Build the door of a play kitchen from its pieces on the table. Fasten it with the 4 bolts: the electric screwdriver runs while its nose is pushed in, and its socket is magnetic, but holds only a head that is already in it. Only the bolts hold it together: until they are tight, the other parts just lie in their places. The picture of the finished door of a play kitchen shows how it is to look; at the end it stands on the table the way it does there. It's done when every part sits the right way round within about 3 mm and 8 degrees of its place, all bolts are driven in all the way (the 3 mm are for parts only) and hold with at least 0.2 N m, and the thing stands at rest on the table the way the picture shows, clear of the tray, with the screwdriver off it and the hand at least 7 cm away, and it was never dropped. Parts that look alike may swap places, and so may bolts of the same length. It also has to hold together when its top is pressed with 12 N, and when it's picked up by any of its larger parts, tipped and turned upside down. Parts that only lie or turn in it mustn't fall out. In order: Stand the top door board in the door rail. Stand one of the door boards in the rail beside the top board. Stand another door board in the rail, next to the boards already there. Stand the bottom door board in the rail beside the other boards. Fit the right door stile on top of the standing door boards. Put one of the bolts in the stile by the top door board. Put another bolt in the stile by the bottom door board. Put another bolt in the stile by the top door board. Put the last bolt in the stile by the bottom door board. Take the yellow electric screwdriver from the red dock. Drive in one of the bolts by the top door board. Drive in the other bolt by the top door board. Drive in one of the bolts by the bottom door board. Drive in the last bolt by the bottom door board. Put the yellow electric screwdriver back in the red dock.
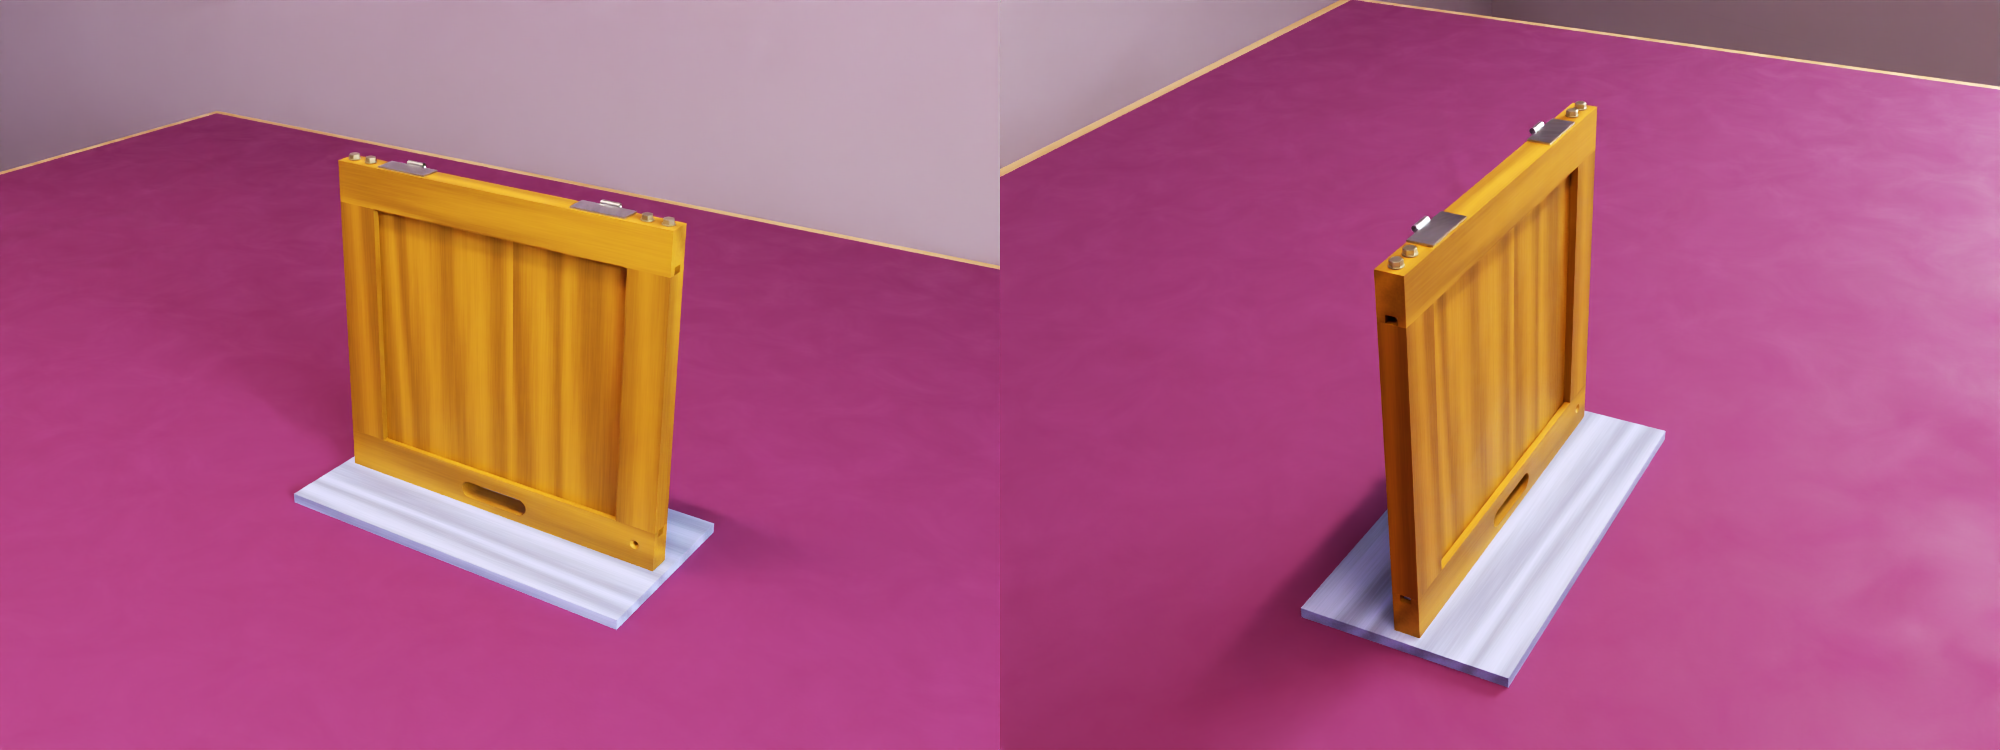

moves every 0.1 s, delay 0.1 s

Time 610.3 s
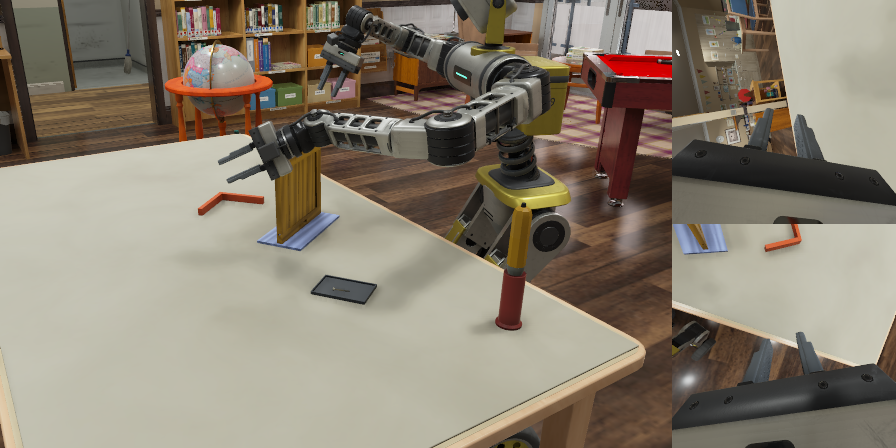C523 R495589701458591493415463537034e558561760 L447610556416551481552585497030e552575526

L536550450520464475500e501497499
Re500499500 L540541453517466477500e502496497
L543535460515468478500e502495497
L544529468513470479500
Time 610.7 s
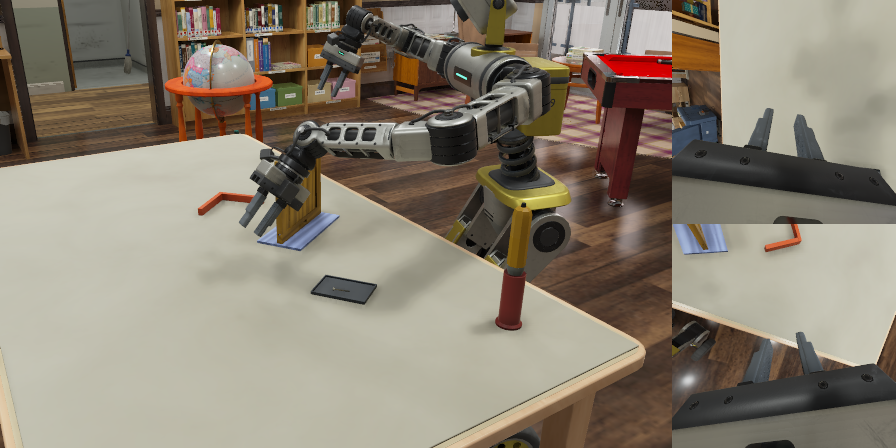C523 R495589701458591493415463537034e558561760 L464630537454582465565558549030e553574524

L544520476512471480500e502495498
L544517483512473482500
L540511488511476483500e503495497
L537508492510479484500
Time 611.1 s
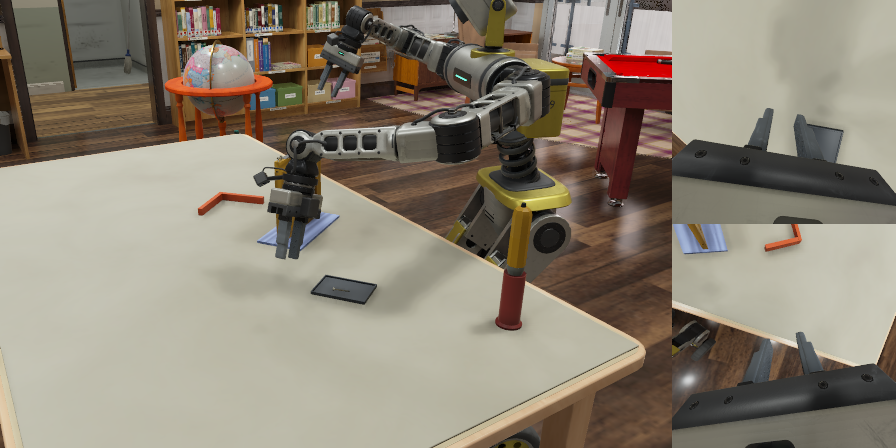C523 R495589701458591493415463537034e558562760 L482637528492595470551530581030e555573523

L533503496509481485500e501496499
L529501499508483487500
L525499500507486489500
L522499501506488490500e501497499
